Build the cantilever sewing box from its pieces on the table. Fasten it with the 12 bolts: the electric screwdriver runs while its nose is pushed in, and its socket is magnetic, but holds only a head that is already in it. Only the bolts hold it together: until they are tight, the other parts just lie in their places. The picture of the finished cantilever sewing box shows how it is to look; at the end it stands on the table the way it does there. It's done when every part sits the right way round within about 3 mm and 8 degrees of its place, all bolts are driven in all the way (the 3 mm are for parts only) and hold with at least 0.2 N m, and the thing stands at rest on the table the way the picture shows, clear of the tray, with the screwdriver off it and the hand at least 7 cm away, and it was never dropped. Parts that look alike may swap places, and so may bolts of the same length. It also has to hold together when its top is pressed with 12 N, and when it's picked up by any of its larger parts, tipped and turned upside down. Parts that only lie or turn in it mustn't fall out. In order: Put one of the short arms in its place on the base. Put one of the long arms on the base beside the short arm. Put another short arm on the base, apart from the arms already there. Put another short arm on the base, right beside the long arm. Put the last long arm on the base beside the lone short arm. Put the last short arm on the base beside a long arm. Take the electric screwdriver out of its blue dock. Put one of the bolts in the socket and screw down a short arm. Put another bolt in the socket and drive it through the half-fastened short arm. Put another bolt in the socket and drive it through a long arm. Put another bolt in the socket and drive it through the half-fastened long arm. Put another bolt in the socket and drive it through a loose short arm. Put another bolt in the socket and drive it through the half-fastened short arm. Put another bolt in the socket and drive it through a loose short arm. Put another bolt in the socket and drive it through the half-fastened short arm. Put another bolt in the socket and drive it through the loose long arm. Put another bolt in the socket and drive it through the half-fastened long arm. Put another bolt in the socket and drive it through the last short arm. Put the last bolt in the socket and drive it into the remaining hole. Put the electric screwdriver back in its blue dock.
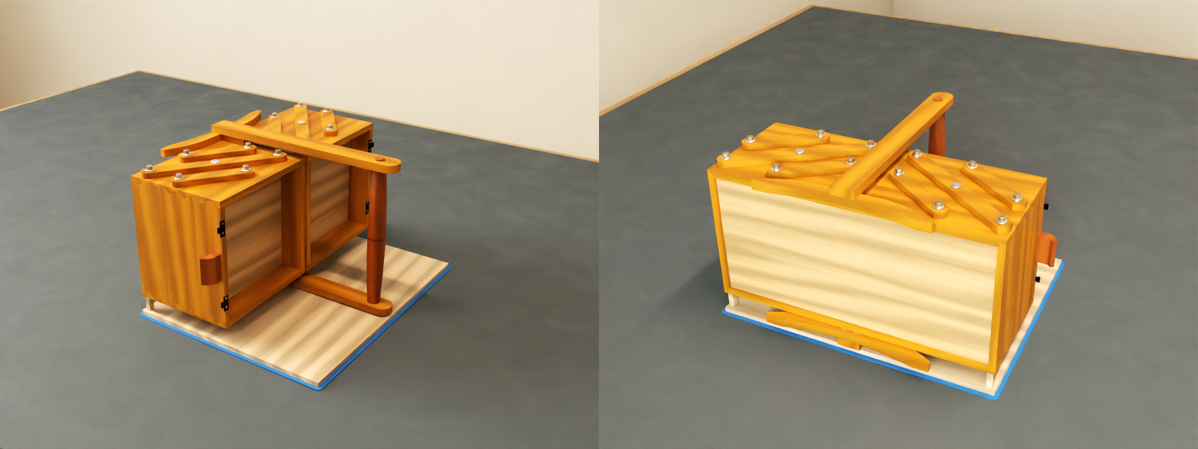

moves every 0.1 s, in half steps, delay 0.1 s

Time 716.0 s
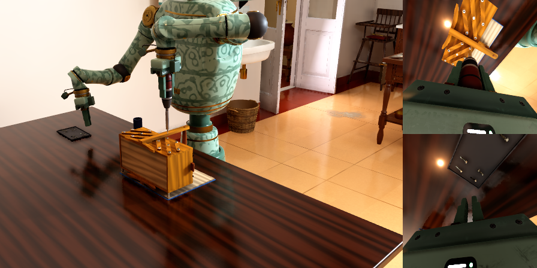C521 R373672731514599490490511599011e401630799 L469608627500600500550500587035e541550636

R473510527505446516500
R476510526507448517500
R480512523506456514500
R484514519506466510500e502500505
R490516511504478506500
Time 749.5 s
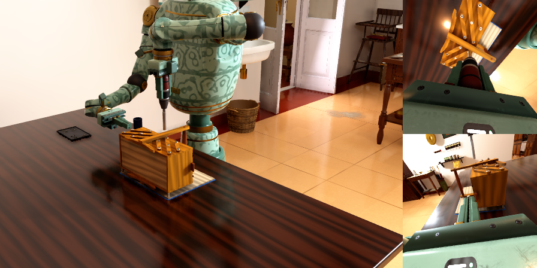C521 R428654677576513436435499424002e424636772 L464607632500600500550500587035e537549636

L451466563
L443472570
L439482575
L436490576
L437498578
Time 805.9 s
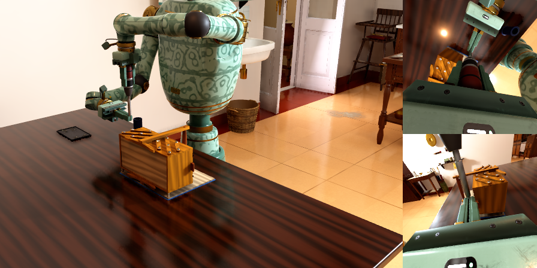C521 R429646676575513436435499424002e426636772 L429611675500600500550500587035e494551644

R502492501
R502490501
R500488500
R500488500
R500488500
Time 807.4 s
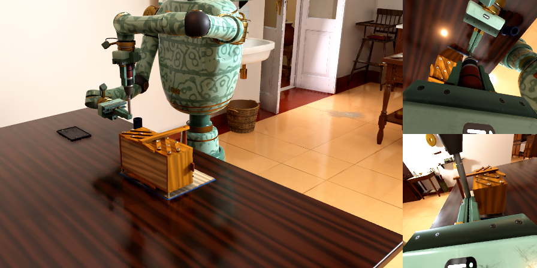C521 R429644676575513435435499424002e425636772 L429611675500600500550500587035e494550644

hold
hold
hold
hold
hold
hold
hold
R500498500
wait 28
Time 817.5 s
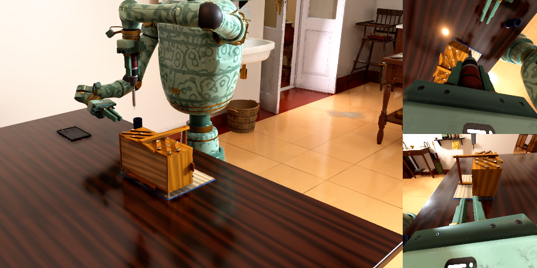C521 R414651688573533440443480420016e415635780 L436598662500600500550500587035e506543640

R423530560499482553503 L557492412
R423532560499478551500 L557498412
R423532560501474552496 L555504411
R423530560504474551500e467482517 L553514415
R423528560505472549500 L553522419
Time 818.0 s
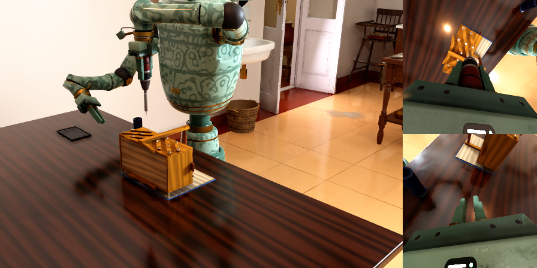C521 R393659704559564451474458413013e404631788 L450597639500600501550500587035e524543637

R423528562506470547500 L546530429
R418528562508468546500e473484514 L537532443
R418528562509466545500 L525530459
R418528562512464544503 L518524473
R420526563513464542500 L511514487
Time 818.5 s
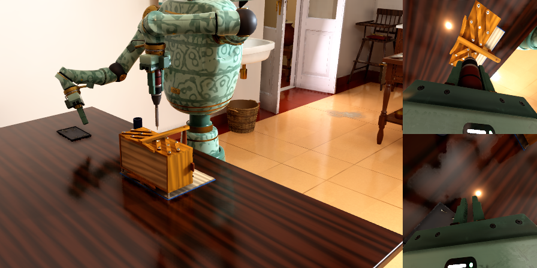C521 R372667719538587469517461410013e397627792 L461604622500600501550500586035e533548636

R420524563516462539495 L504508497
R423524562517462537500e486488506 L499504502
R423524560518464536500 L499502502
R431524553516468530500
R443524543514474525500
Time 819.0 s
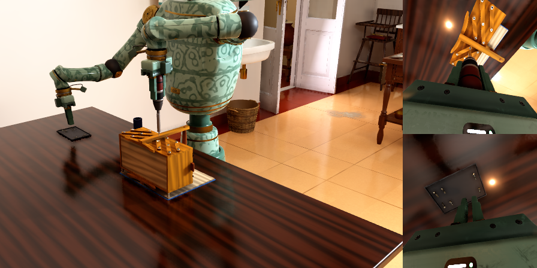C521 R351673735512599491556485419011e393623795 L462608620500600500550500587035e533549635

R462522528510482516500
R479520516506488510500
R492514507
R499508502
R502504501
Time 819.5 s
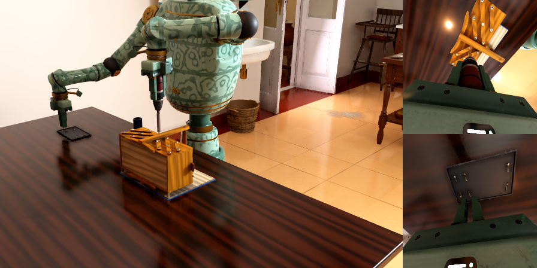C521 R342678742500600500569500428011e391622795 L462608620500600500550500587035e534549635

hold
R502500501
hold
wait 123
R500500500 L499498502
R500502500 L499502502
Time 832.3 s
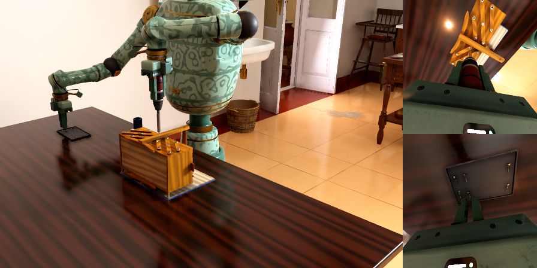C521 R342679742500600500569500428011e391622796 L462608620500600500550500587035e534549635

R500506500 L498504504
R500510500499498502500 L498508504
R500512500 L496508503
R502514501500498500500 L497508501
R502516501500498500500 L499506502
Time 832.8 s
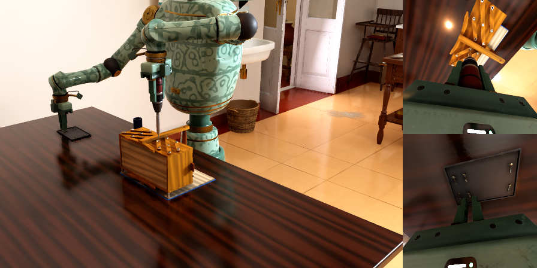C521 R342681742499600500570500428011e391622795 L461610620500600500550500587035e533550635

R500514500500498500500 L501504503
R500510500 L502502501
R500508500 L502502501
R501506503 L502502501
R501504503 L501502503
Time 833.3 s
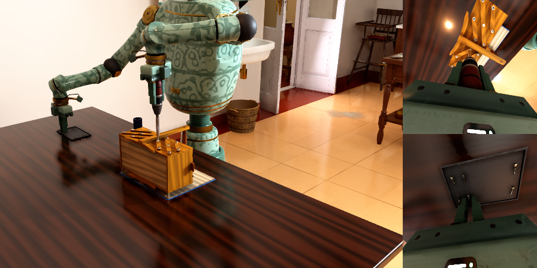C521 R342684741500600500571500429011e392622794 L461612620500600500550500587035e533551635

R499502502 L501502503
R500502500 L501504503
L500502500
L500500500
hold
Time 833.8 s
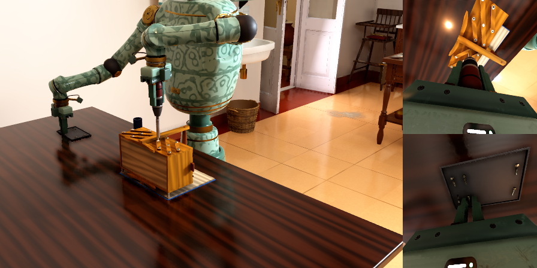C521 R342685742499600500571500429011e392622794 L461613621500600500550500587035e533552635

R502500501500500500489
L502498501
hold
hold
hold
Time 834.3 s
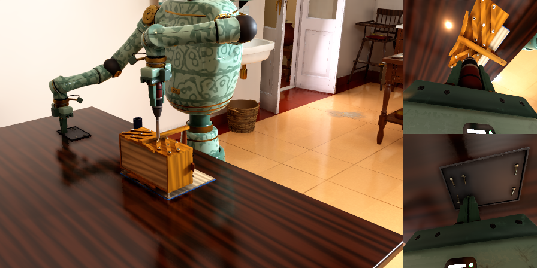C521 R342685741499600500571500429002e392622794 L461614621500600500550500587035e533552635

R499500502
hold
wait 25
R500496500 L499498502
R502490501 L499500502
R505482498498502499500 L500500500
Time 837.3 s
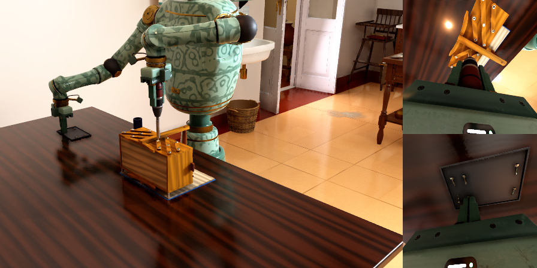C521 R342685742500600500571500429002e392622794 L461614621500600500550500587035e533552635

R512480493497504496500 L502500501
R521478484495510491500
R532478476492516485500 L502498501
R545480467489522481500 L502498501
R555482460486524478500
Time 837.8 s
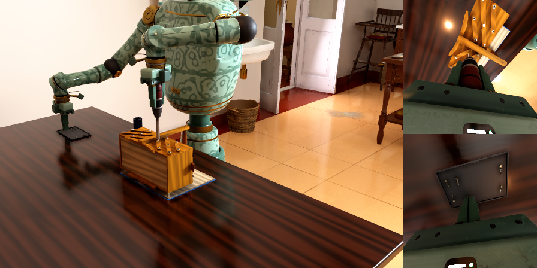C521 R346680738505600496565494425002e392623794 L461614621500600500550500587035e533552635

R559484458485526477500
R558484455486528475500
R557484457488526474500 L499498502
R560482456489526472500
R559482458489526472500e520514487
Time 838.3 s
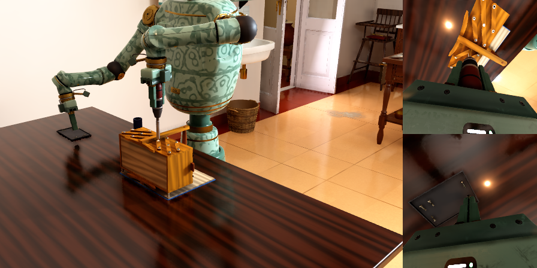C521 R362676726524595480540471413002e397626792 L461614621500600500550500587035e532552635

R559482458490526471500 L502500501
R557482457492524471500 L502502501
R557480457493524470500 L502506501
R556480458494522471500 L500510500
R557482457495522469500 L500510500
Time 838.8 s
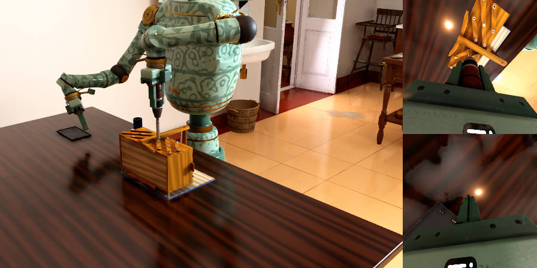C521 R376672716540585467513459410002e401629789 L461615621500600500550500587035e533553635

R557482457495522469500e523514485 L500508500
R557480457496520467500 L500508500
R557480457496520467500 L500508500
R554480458496520467500
R554480458497518465500
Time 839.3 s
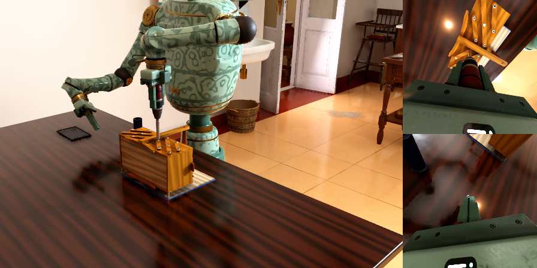C521 R390667705555570455483456412002e406632786 L461615621500600500550500587035e532553635

R554478458499516466500e528510478
R556478458500516464500 L501508498
R555480460500516464500
R555482460500514464500
R553480459502512463500
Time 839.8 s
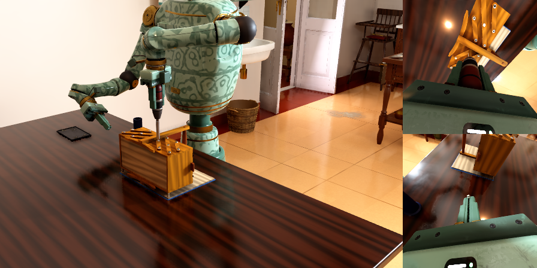C521 R405662694566551444457465417002e413634781 L461615621500600500550500587035e532553635

R553478459502510463500 L502508501
R553478459502510463500e534506472
R553478459501508462500
R551480460502508463500 L500508500
R544482464502506468500
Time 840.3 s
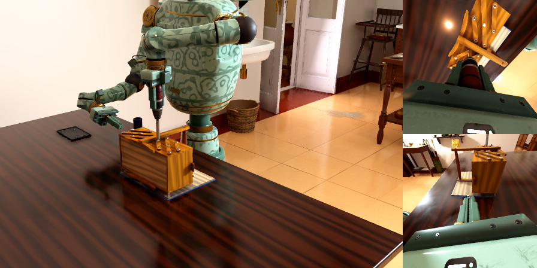C521 R419657684574528439440484421002e421636775 L461616621500600500550500587035e533553635

R536484471502506474500
R525488481500504482500
R515494487501502489500
hold
L501508498
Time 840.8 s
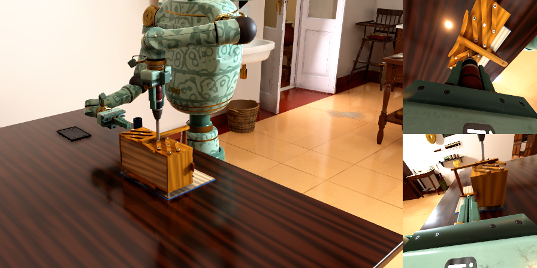C521 R428654677576513436435499424002e426636770 L461616621500600500550500587035e532553635

hold
hold
hold
L500508500
hold
